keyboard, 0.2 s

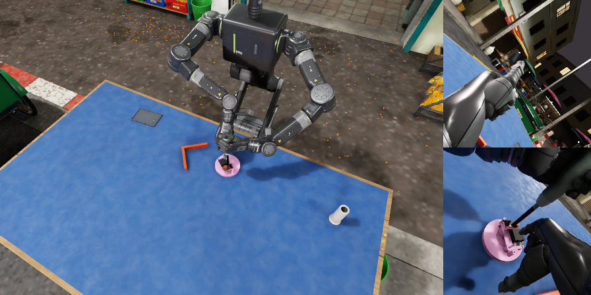R 19 998 721, -1 99 -10, -23 -10 -97, 69, tips 15 -10 123, 15 104 124, 6 44 74, -10 40 66, -21 39 59. L -25 819 676, -78 -19 59, 58 12 80, 0, tips 66 -95 79, 21 -45 85, 5 -37 77, -11 -34 72, -29 -44 73. Base. Camera 1065, -1 81 59, 100 1 0

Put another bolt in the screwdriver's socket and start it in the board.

R> x1
